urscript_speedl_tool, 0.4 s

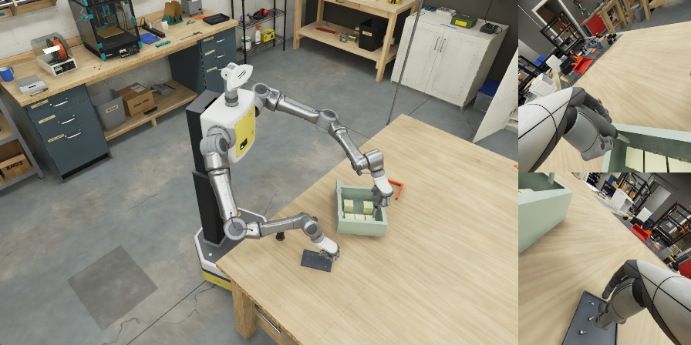R 318 1518 1033, 0 100 0, 92 0 -40, 1, tips 18 38 122, 19 63 124, 7 47 80, -11 44 71. L 566 1335 1224, 0 100 8, -53 -6 85, 22, tips 15 -30 133, 27 -68 134, 7 -68 134, -11 -46 61. Base. Camera 1554, -1 68 74, 100 1 0

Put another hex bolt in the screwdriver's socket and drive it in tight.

speedl(in_tool([-0.001, -0.001, 0.002, 0.01, 0.00, 0.00]), a=5) # right
rq_move(252) # right
set_thumb([0.000, 0.000, 0.000]) # right
set_index([0.000, 0.000, 0.000]) # right
set_middle([0.000, 0.000, 0.000]) # right
set_ring([0.000, 0.000, 0.000]) # right
speedl(in_tool([0.001, -0.005, 0.060, 0.00, 0.00, 0.00]), a=5) # left
rq_move(238) # left
set_thumb([0.000, 0.000, 0.000]) # left
set_index([0.000, 0.000, 0.000]) # left
set_middle([0.000, 0.000, 0.000]) # left
set_ring([0.000, 0.000, 0.000]) # left
set_base([0.000, 0.000, 0.000])
